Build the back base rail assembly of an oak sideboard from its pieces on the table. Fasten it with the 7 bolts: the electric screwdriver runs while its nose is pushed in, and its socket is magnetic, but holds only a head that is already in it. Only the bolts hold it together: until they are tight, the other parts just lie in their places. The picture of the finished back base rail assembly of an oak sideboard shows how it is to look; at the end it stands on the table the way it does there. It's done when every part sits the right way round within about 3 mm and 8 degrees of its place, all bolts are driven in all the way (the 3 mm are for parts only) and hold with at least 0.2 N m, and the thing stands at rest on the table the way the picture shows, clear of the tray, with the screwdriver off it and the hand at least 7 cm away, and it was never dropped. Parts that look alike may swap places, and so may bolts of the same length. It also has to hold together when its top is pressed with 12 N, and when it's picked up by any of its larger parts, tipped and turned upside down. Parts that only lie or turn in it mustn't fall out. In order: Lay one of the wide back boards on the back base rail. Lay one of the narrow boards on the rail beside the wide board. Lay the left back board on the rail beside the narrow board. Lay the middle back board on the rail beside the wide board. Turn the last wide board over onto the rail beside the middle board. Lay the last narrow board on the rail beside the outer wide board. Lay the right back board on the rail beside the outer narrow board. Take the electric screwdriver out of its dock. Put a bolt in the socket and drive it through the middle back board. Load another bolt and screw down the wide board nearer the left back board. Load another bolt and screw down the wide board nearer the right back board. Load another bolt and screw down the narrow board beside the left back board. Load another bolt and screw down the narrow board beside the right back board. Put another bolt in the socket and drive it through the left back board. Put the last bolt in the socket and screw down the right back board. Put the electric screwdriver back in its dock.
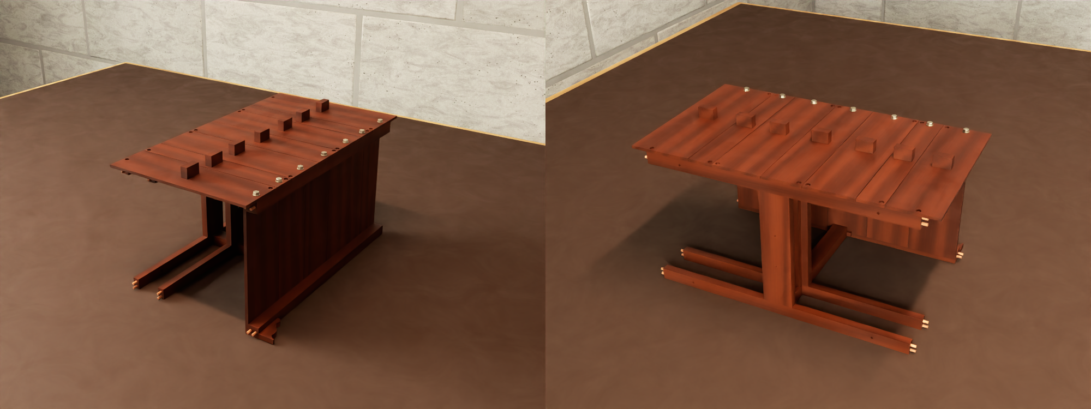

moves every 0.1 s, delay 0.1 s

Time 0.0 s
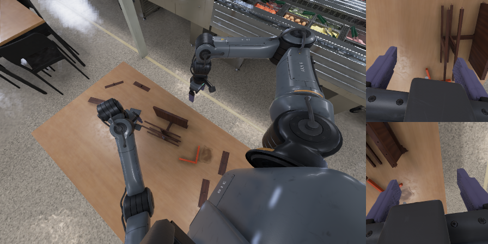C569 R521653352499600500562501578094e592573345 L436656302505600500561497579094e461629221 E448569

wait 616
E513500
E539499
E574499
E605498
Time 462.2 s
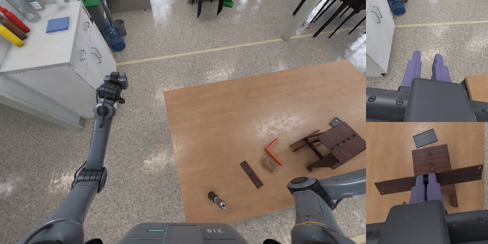C568 R710611280563570533545501411007e616630230 L416637375488548587599516505022e409639240 E500568

hold
hold
hold
hold
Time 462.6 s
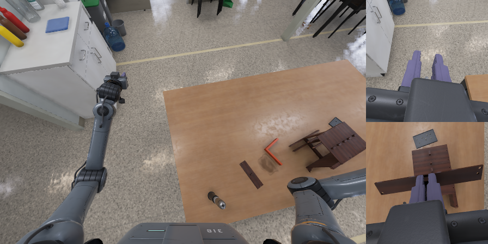C568 R710611280563570533545501411007e616630231 L416637375488548587599516505022e409639240 E500568

hold
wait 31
R503503501500499501500
R507508502500498503500
R512517504499496505500
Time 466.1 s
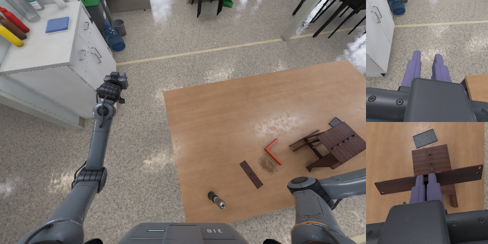C568 R710612280562571533546501411007e616629232 L416637375488548587599516505022e409639240 E500568

R515526506498494506500
R514533507496493507500
R512538506494494508500
R508541502492497509500
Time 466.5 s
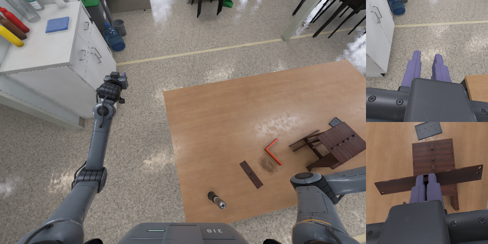C568 R716622282553577535552503415007e618626235 L416637375488548587599516505022e409639240 E500568

R503541498491500510500
R500540495491504510500
R498538494492506511500
R496534492493507512500
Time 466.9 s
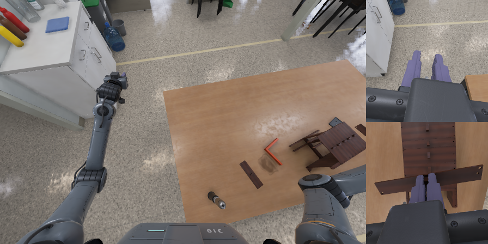C568 R718641282539589523551499414007e623622232 L416637375488548587599516505022e409639240 E500568

R494530492493507513500
R490528493493505514500
R485526493494503515500
R481526495494502515500
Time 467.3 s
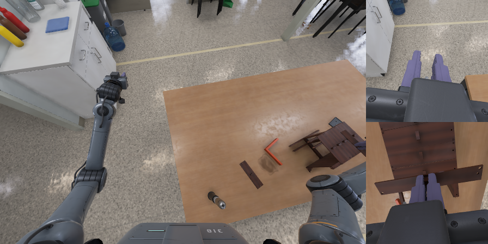C568 R715654279521597510544500410007e627618234 L416637375488548587599516505022e409639240 E500568

R479524497494500513500
R482522498495499511500
R486521499497499508500
R492515500499500504500
